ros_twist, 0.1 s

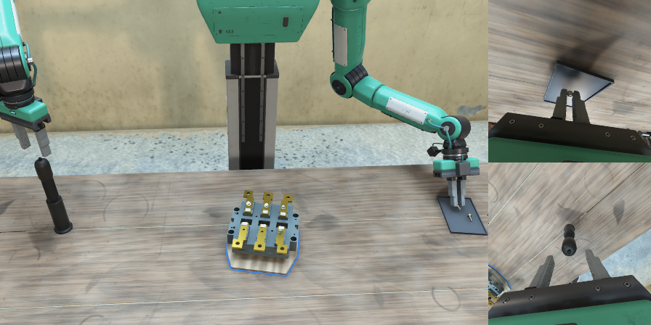R 408 -546 269, 0 0 -100, -50 -86 0, 58. L 386 552 28, 55 5 -83, -8 100 1, 11. Camera 1298 -93 864, -80 4 -60, 5 100 0

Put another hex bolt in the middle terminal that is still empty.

right_twist: {linear: {x: 0.000, y: 0.000, z: 0.000}, angular: {x: 0.00, y: 0.00, z: 0.00}}
right_gripper: {position: 0.058}
left_twist: {linear: {x: 0.023, y: -0.091, z: 0.131}, angular: {x: 0.40, y: 0.19, z: -0.87}}
left_gripper: {position: 0.000}
